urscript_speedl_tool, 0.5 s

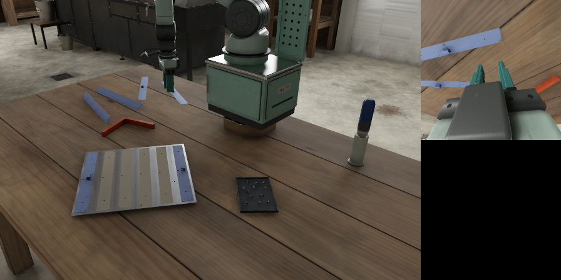R -168 540 1422, 0 100 -1, 34 -1 -94, 34. Camera 609, 0 48 88, 100 0 0

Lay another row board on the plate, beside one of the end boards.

speedl(in_tool([0.075, -0.194, 0.009, 0.00, 0.00, -0.07]), a=5)
rq_move(164)
